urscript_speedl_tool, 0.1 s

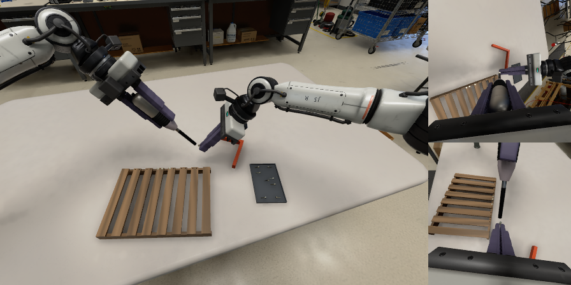R -33 434 372, -58 81 1, 2 0 100, 2. L -137 312 367, 58 81 -1, 81 -58 -2, 36. Base. Head 1 48. Camera 537, 0 74 67, 100 0 0

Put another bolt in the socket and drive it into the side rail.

speedl(in_tool([0.027, -0.009, -0.003, 0.00, 0.00, 0.00]), a=5) # right
rq_move(254) # right
speedl(in_tool([0.000, 0.000, 0.000, 0.00, 0.00, 0.00]), a=5) # left
rq_move(203) # left
set_base([0.000, 0.000, 0.00])
set_head([0.00, 0.00])
